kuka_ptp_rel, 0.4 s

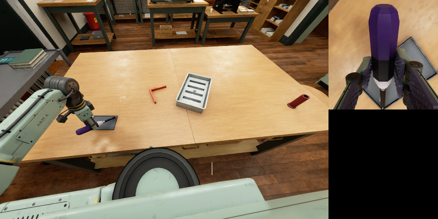R joints -98 94 87 113 -91 -97 33, 547 323 832, -8 8 -99, 73 68 0, 30. Torso joints 621. Base. Head -8 54. Camera 229 -10 1341, 58 -8 -81, -14 -99 0

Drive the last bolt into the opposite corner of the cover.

PTP_REL {A1 0.38, A2 -0.11, A3 0.10, A4 0.11, A5 0.09, A6 0.03, A7 -0.49}
GRIP(0.0)
